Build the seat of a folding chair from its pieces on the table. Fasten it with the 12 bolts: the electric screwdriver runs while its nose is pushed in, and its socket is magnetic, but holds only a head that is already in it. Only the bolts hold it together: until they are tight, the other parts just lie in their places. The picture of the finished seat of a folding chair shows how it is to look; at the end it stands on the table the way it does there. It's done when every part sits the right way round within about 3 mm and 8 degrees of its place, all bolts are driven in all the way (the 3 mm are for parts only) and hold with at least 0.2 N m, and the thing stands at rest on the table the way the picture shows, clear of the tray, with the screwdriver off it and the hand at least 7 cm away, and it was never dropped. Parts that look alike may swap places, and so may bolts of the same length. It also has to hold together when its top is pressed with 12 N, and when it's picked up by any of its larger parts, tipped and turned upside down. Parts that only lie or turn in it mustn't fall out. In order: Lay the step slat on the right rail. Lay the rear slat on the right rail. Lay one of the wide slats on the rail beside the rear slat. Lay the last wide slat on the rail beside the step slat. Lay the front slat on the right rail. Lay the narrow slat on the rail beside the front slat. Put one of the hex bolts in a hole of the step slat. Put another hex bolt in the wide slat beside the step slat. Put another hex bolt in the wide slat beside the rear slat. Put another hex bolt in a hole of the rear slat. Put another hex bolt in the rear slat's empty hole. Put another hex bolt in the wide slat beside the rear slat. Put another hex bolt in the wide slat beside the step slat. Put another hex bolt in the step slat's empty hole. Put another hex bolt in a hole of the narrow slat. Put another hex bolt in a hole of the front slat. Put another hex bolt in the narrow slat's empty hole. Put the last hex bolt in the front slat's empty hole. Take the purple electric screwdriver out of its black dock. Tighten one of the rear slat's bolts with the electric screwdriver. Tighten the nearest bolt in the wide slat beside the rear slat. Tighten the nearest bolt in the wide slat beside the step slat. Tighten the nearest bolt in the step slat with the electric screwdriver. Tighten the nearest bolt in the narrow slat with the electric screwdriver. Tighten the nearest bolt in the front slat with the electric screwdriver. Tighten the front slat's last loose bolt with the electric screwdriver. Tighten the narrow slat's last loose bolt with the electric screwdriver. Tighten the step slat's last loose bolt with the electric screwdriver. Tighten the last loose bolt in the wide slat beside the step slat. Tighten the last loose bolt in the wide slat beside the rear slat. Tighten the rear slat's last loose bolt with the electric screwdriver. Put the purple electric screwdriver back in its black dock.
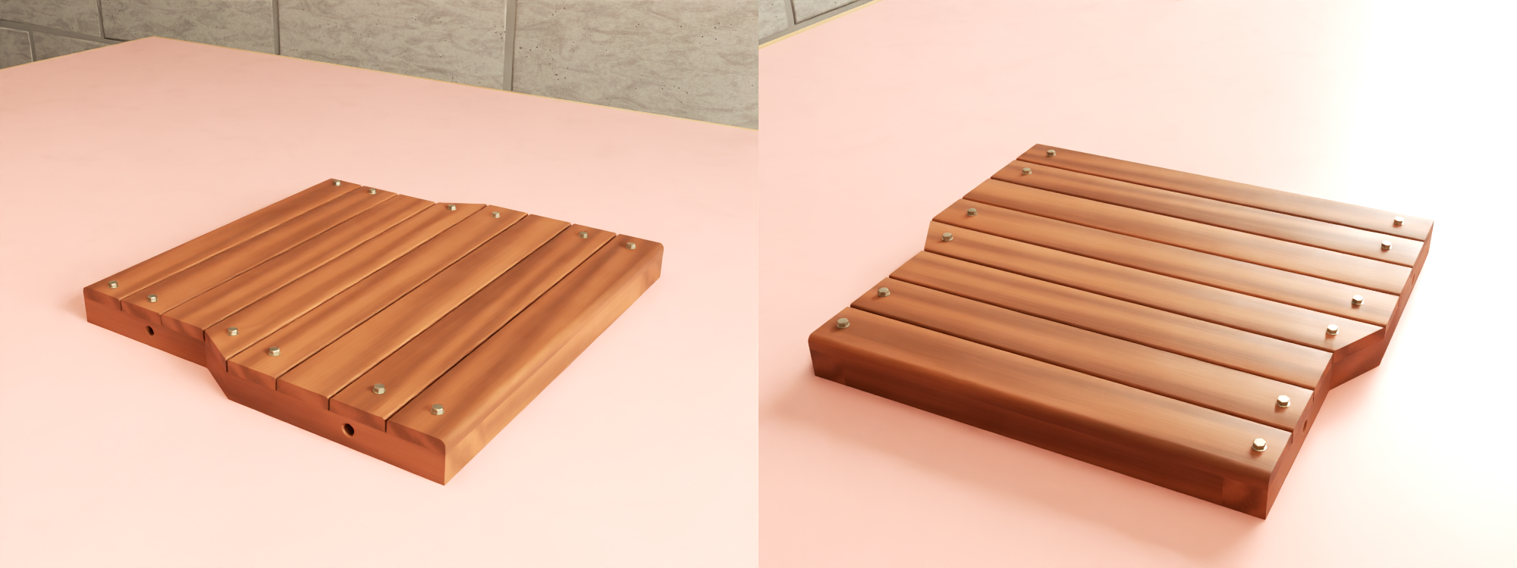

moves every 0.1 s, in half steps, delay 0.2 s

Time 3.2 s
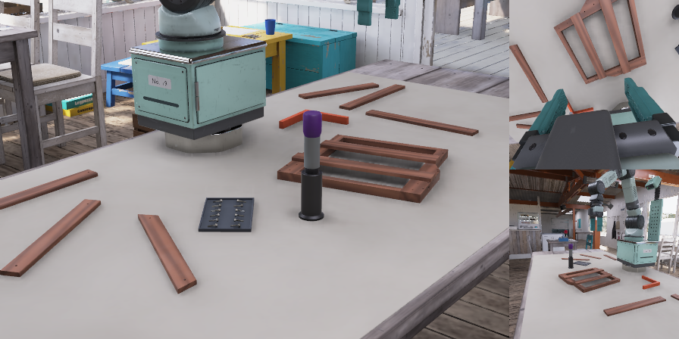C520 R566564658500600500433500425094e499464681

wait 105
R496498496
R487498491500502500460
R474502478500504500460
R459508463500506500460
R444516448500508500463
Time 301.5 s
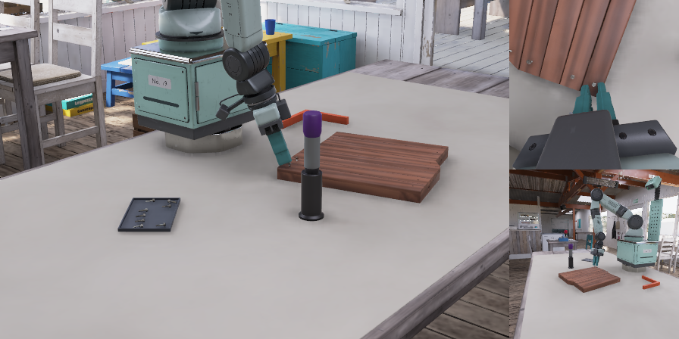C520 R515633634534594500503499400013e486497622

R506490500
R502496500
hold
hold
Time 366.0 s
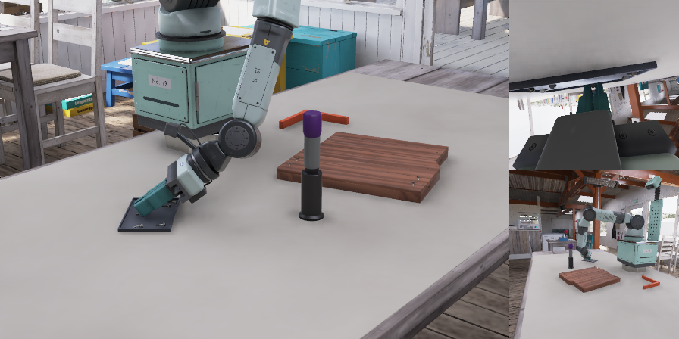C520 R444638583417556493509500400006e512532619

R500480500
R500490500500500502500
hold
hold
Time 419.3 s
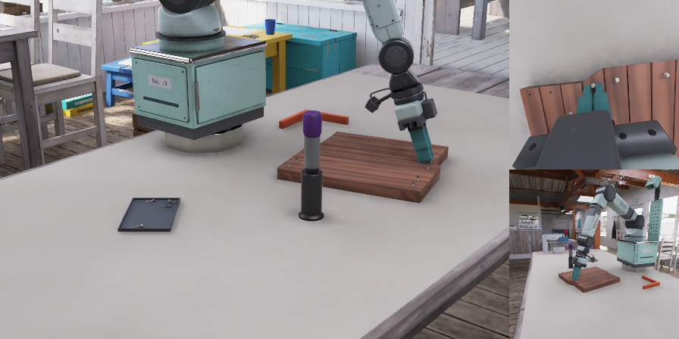C520 R591635636530594485459499409006e539508661

hold
R500502500500500500514
R500502500500500500507
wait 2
R500500500
R500494500
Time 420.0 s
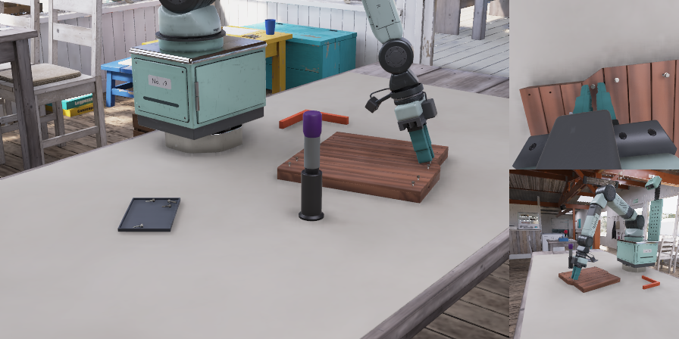C520 R591635636530594485459499409013e539508661

R502486500
R506476500
R508472497
R508476495
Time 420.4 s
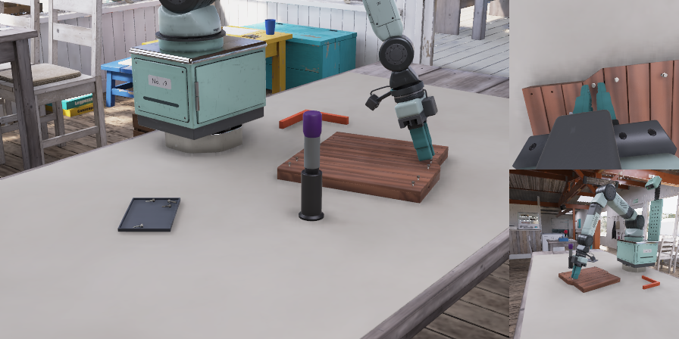C520 R591633636530594485459499409013e538507661

R508484495
R506490498
hold
hold
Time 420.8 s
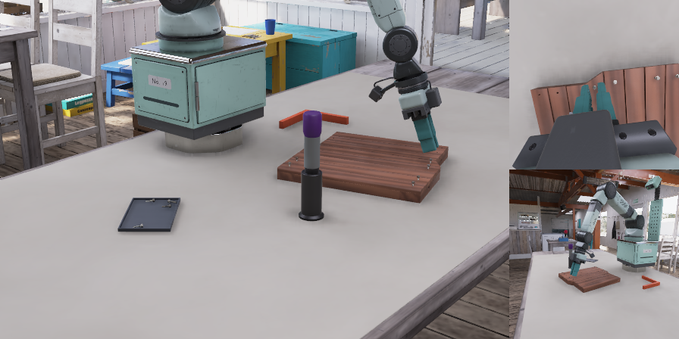C520 R593629636530594485459499409013e536504661

hold
hold
hold
hold
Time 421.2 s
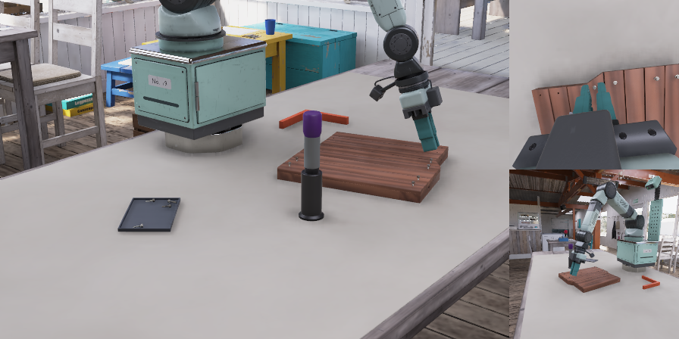C520 R593628636530594485459499409013e536503661

hold
hold
hold
hold
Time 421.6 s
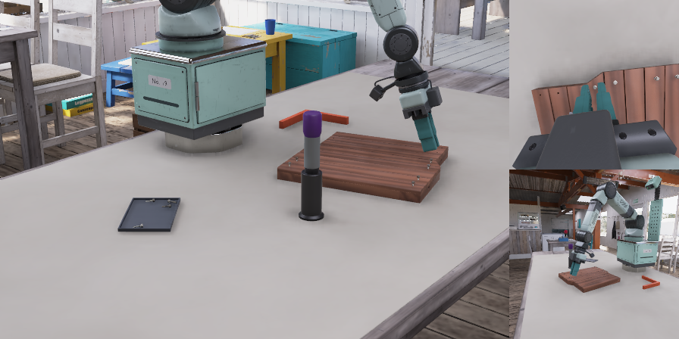C520 R593628636530594485459499409013e536503661

hold
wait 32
R496496498
R487492493500500500508
R469490484
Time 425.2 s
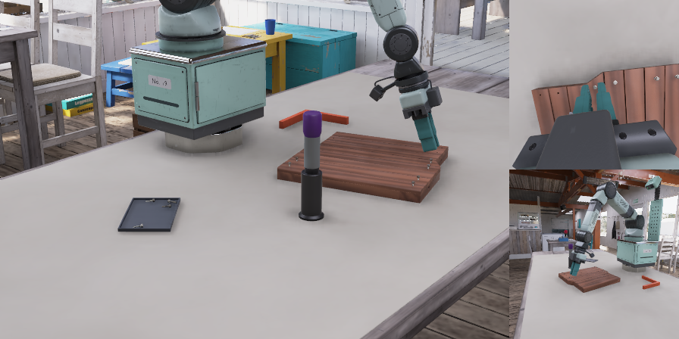C520 R593628636530594485459499409013e536503661

R448488476
R427488465
R410488454
R402492453
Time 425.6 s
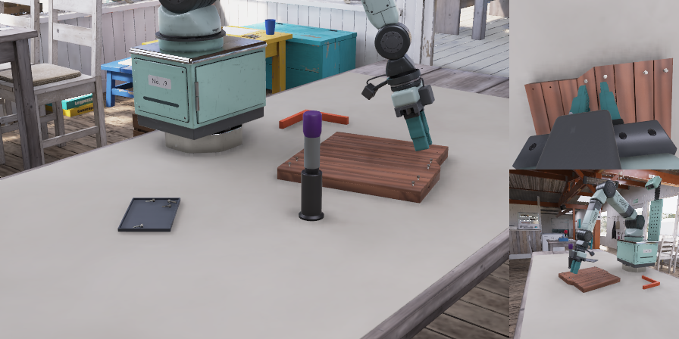C520 R587626633530594485459499409021e533500658

R403494457
R401498461
R397500461
R397500465
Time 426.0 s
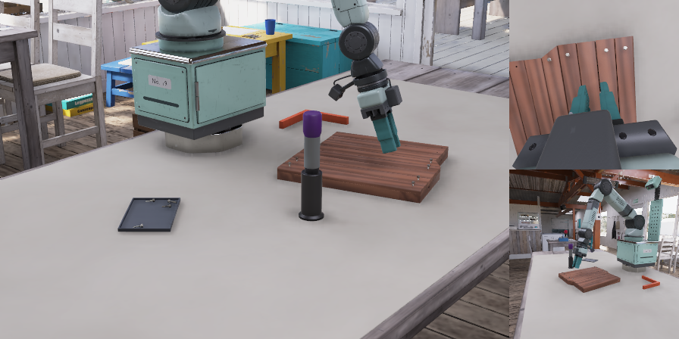C520 R567624623530594485459499409021e521494648

R395498468
R396500470
R396504472
R392506472
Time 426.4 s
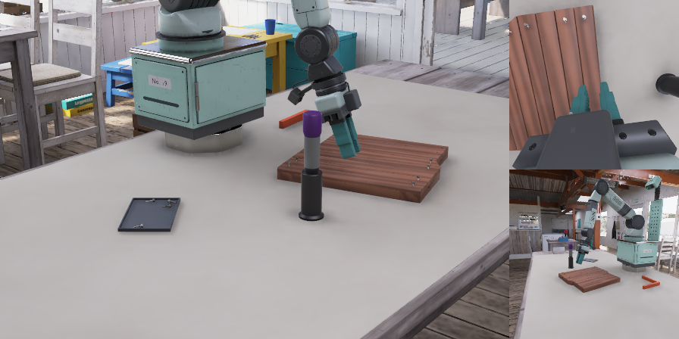C520 R545624615530594485459499409021e508491638

R392506472
R392508472502500502500
R392510470502500504500
R400510473505498510500
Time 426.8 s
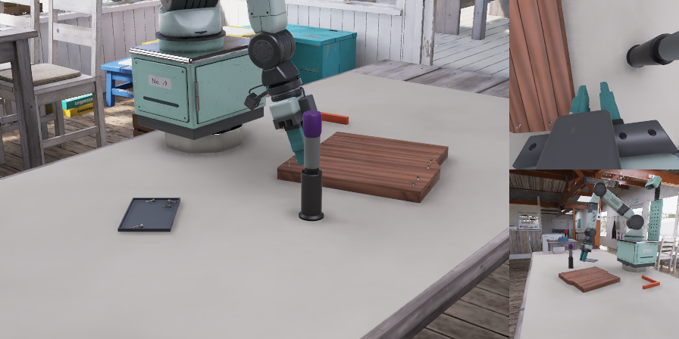C520 R523625609530594485459499409021e492490630

R412508480507496516500
R429508487510496523500
R441508490512496529500
R449506492512494533500
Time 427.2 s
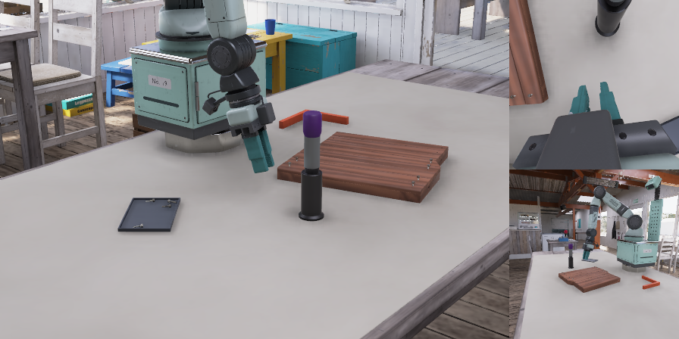C520 R504627604526596488460499408021e474491624

R453506491515494535500e497512490
R455506493515494535500
R453506493513494535500
R453506493513494535500
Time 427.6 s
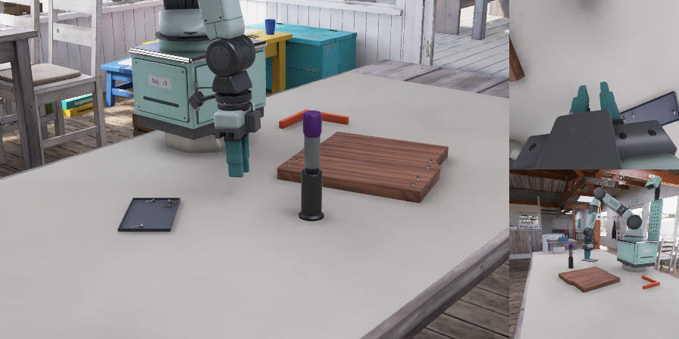C520 R490628602502600498465499406021e470493622

R453506491513494537500
R453506491513494537500
R453506491511492537500
R453506491511492537500
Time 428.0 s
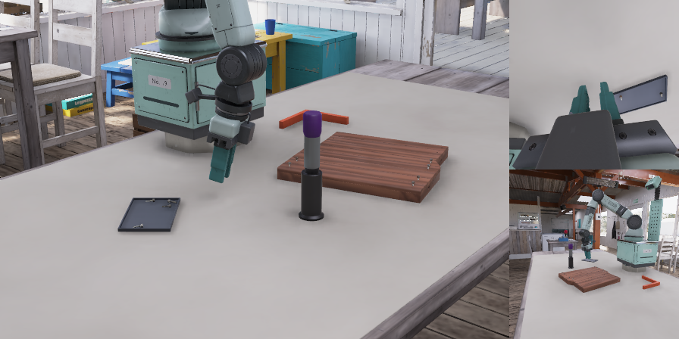C520 R480630600476597507469500405021e475497619

R455506489511494537500e531542482
R455506489511494537500
R455508489509494537500
R455508489509494535500
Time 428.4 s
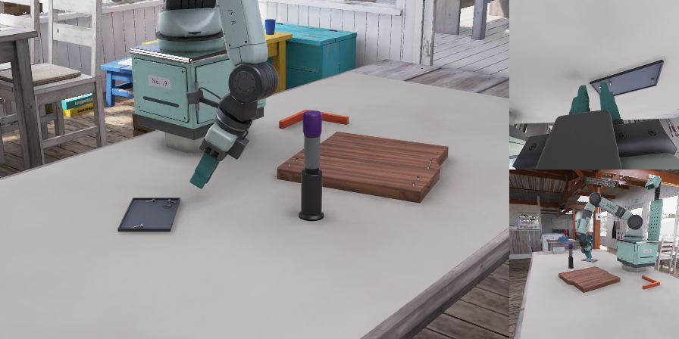C520 R470631598450586513474500403021e482505616

R457508489508494533500
R463510491506494530500
R473514492504496522500
R484516495503498514500
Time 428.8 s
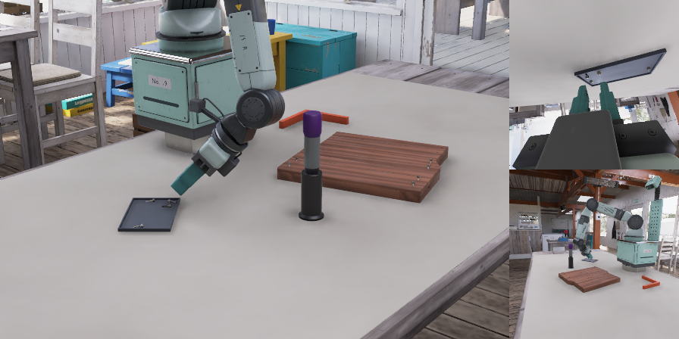C520 R461632596430569516478500402021e489516613

R492514499
hold
hold
hold
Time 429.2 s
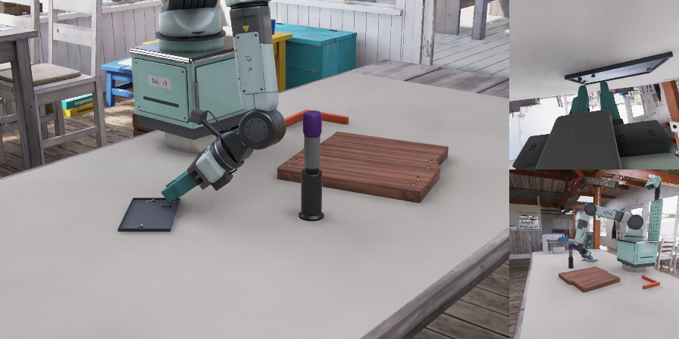C520 R457635595422560516480500402021e492523611

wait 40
R500502500500500502492
R498506500500498502500
R496508500
R494508500500498500500
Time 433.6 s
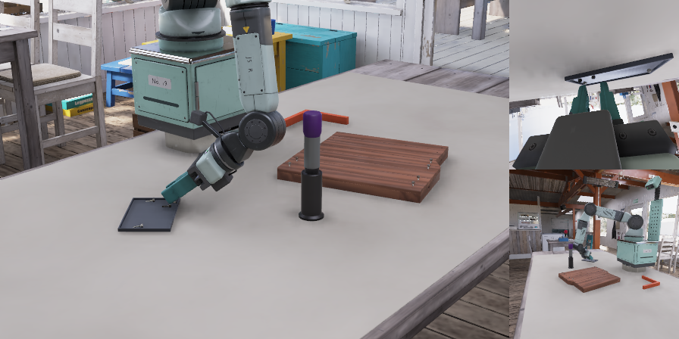C520 R457636595422560516480500402021e493524611

R494508498500498500500
R494510498500496500500
R496508498
R498506500
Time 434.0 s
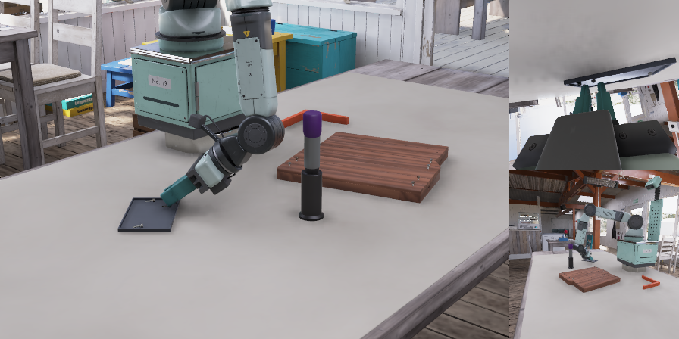C520 R456638595421560515481500402013e493525611

hold
R500504500
hold
R498504500
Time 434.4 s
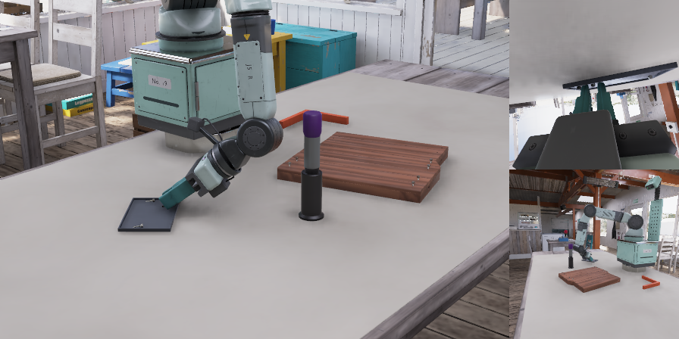C520 R455639594421560514483500401013e493526611

hold
R500500500
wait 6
R500500502500500500487
hold
R500500500
hold
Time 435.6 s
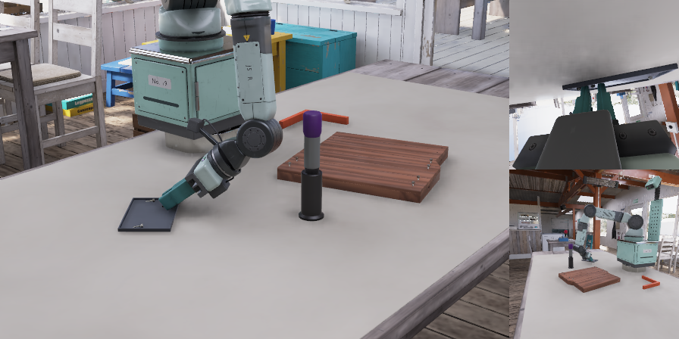C520 R455639594421560514483500401013e493527611

hold
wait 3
R500496500
R500490500
R500482500
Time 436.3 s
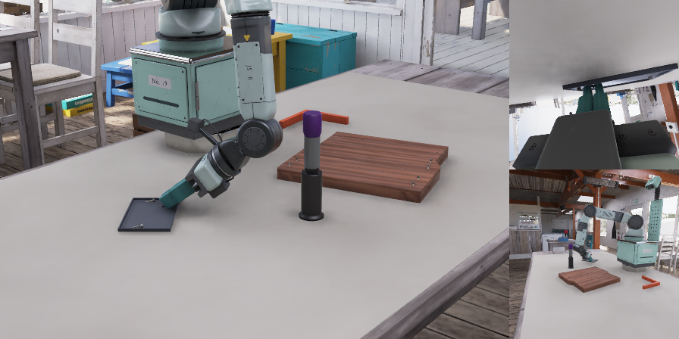C520 R455639594421560514483500401006e493527611

R500476500
R500474500
R500480500
R500488500
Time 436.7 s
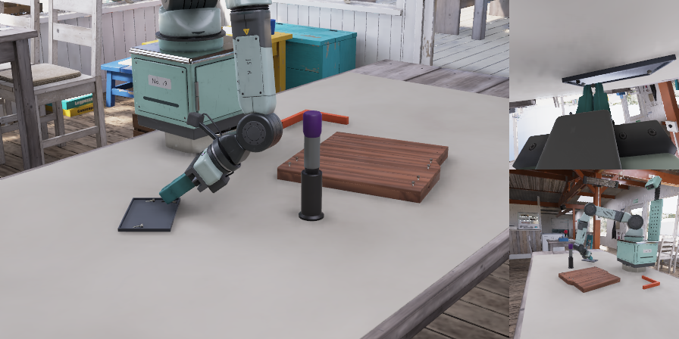C520 R455636594421560514483500401006e493523612

hold
R500498500
hold
hold
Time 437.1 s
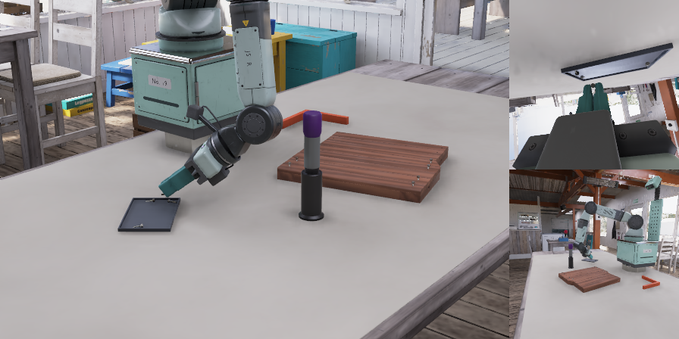C520 R455633595421560514483500401006e493521612

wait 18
R500498500
R500490500
R500478500
R500462500
R502448500
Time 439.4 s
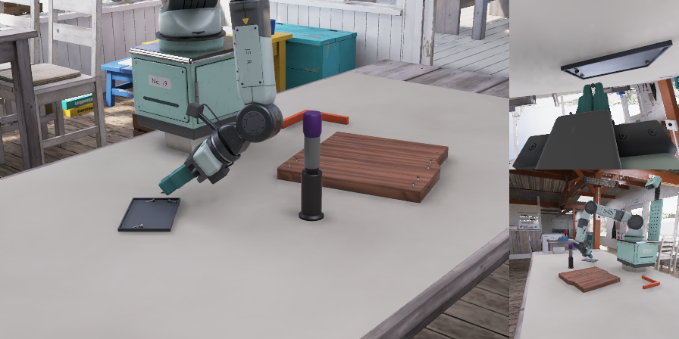C520 R455631595421560514483500401006e493520612

R502438500
R508438503500502496500
R523448512499502492500
R544460523497504488500
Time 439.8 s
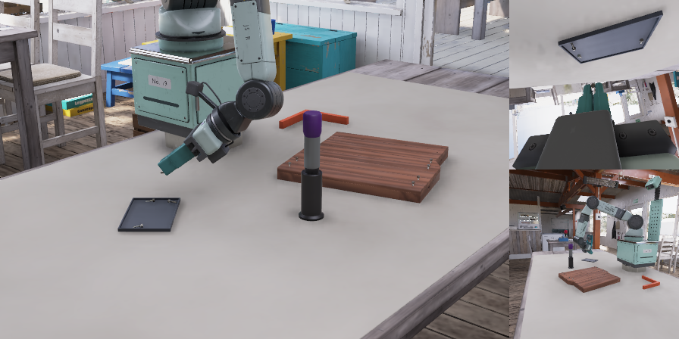C520 R455620595421560514483500401006e491511616

R569474535495506480500
R583486544494510474500e494454529
R592496551494510470500
R596504555494512468500
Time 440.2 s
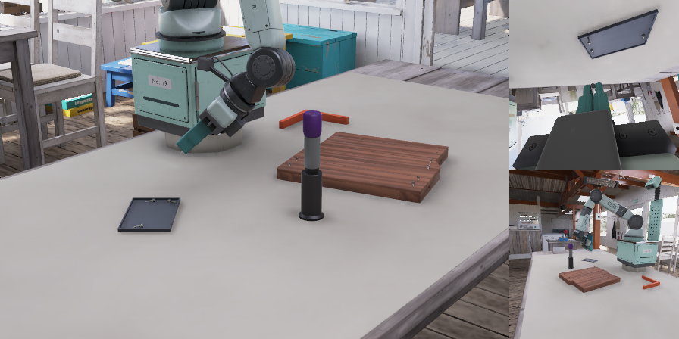C520 R464613599428568514480499402006e491499622

R599508561492514469500
R597508565492514469500
R597508569490516469500
R593508571490518471500
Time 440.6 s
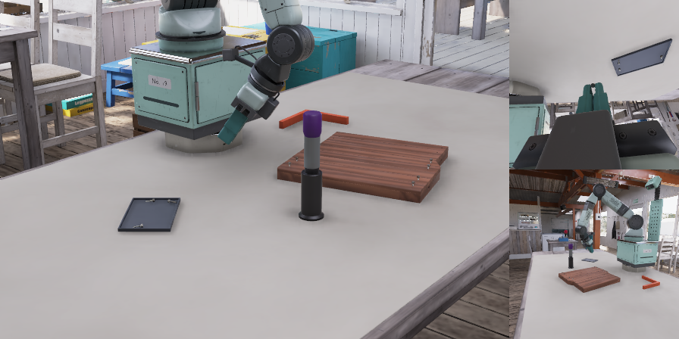C520 R487613613448584515471499404006e491491628

R590512574490518471500
R586512578488520471500e518480529
R584512580488520471500
R580512582486520471500
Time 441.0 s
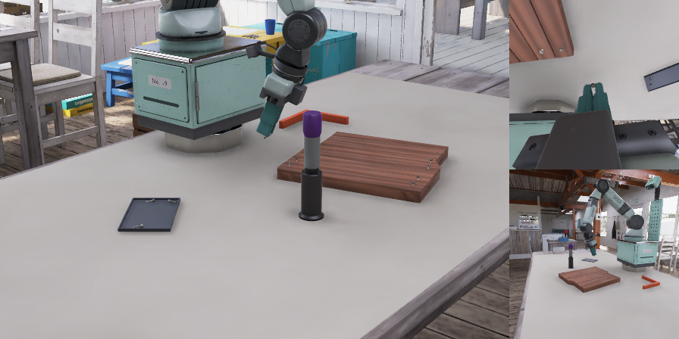C520 R504615626466593513461499408006e495486635

R576514581484522471500
R572514579484522473500
R561512572484518477500
R553512568485516481500
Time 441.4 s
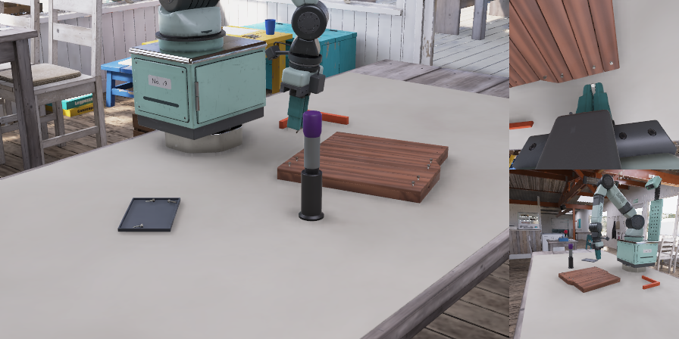C520 R523618646490599505445499416006e504482645

R547514567485516481500
R545514565485514483500
R543514563485514483500e560518630
R543520569483514481500e554530638
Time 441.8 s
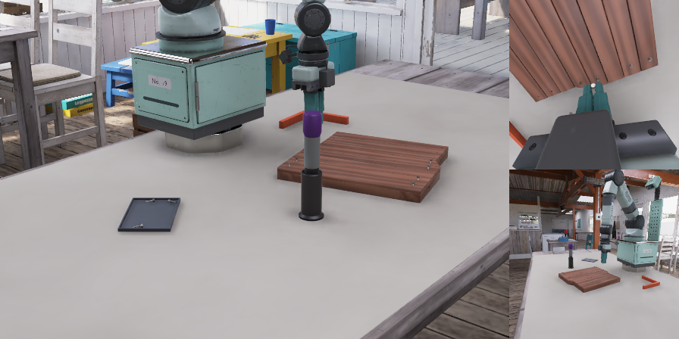C520 R534621660505600494435499424006e521481668

R545526573478516480500
R539528563479514482500
R528528548485510487500
R516524531491506493500
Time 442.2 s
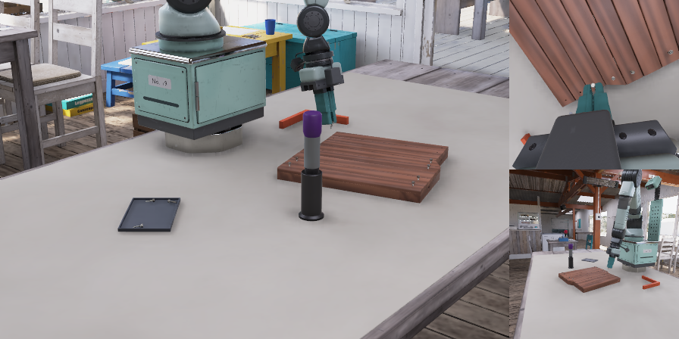C520 R542625673515597482428499431006e532487699

R507518516
R502510506
hold
hold
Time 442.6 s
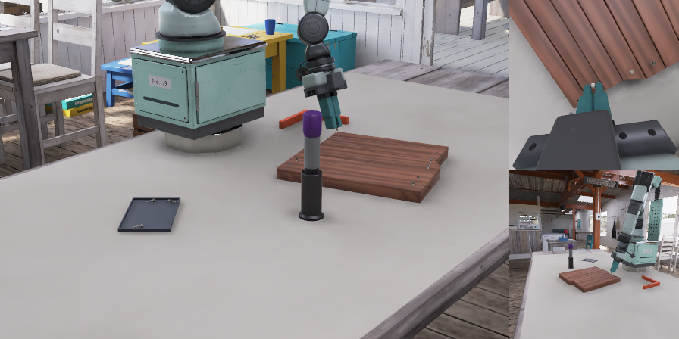C520 R546630680521594473424498435006e536495716

R500500500
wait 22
R498504502
R496506504
R496506506
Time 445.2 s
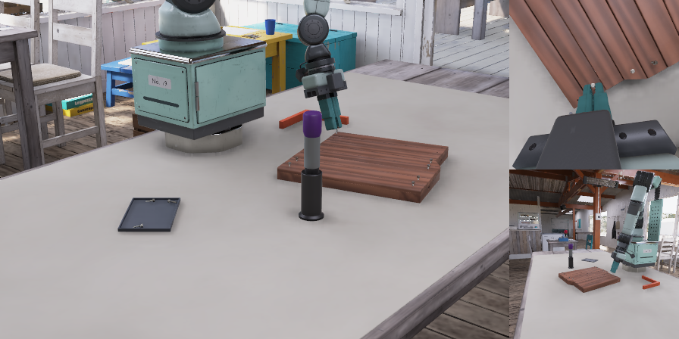C520 R546630680521594474424498435006e536496716

R496506506
R496506504500498500500
R496506504
R496506506
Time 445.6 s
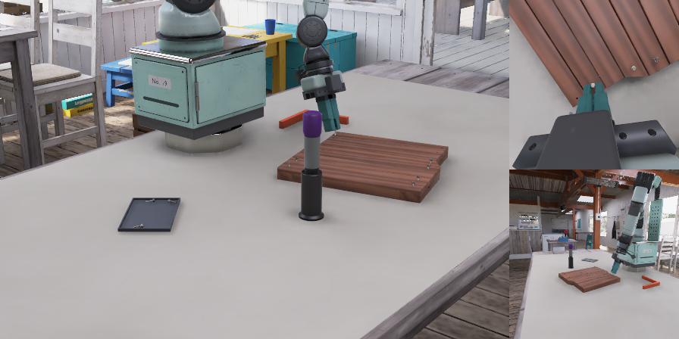C520 R545632682521594474424498435006e537497717

R496506506
hold
R500504500
R500504500
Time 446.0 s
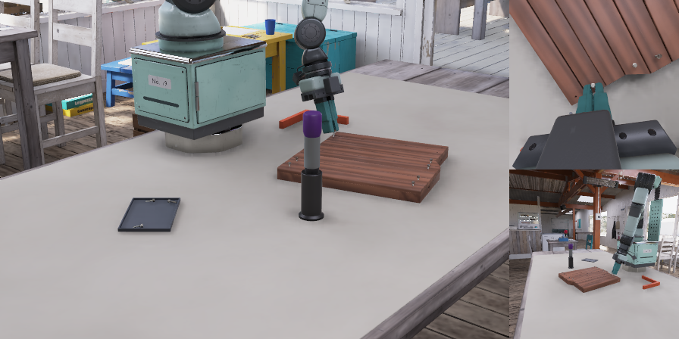C520 R544633683521594474425498434006e537499718

R500504502
hold
R500502500
hold
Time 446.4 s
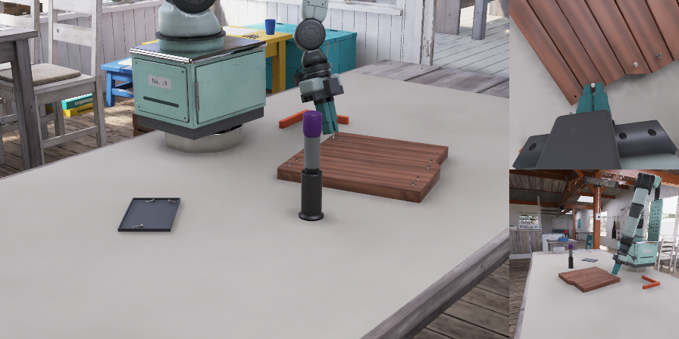C520 R544634683521594474425498434006e538499718

R500502500
R500502500
R500500500
hold
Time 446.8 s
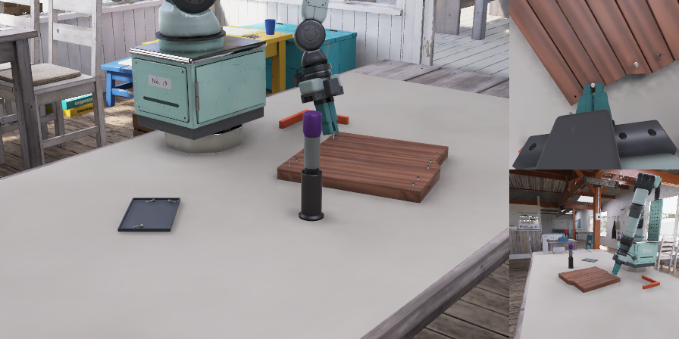C520 R544634683521594474425498434006e538500718

hold
hold
hold
hold
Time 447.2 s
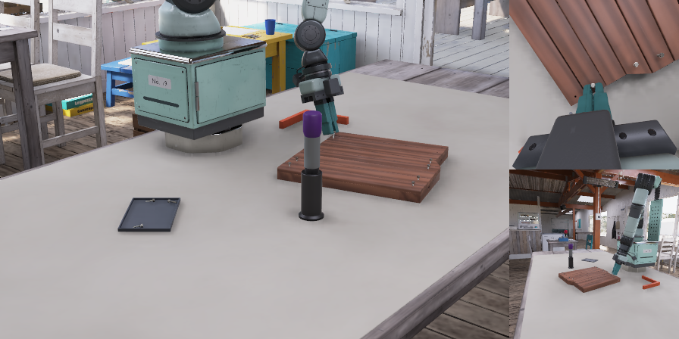C520 R544634683521594474425498434006e538500718

hold
hold
R500502498
hold
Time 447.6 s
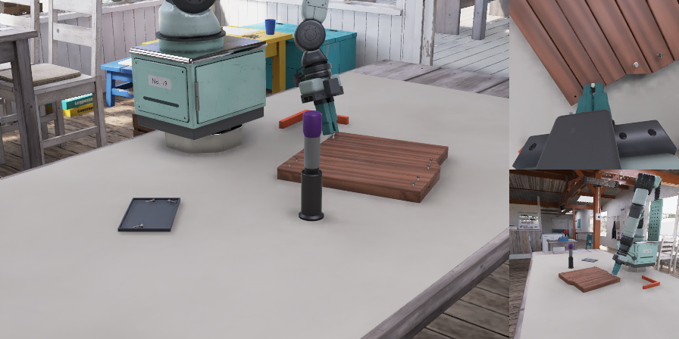C520 R544634683521594474425498434006e538500718

R500504498
hold
R500502498
hold
